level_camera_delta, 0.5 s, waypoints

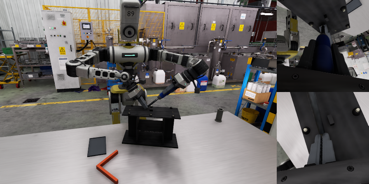R 45 365 772, 57 80 -16, -26 0 -97, 2. L 153 266 740, -69 69 20, -59 -38 -71, 29. Base. Camera 570, 0 34 94, 100 -1 0

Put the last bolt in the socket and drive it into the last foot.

R499502500501501501498 L494507502499499499471 B500500500
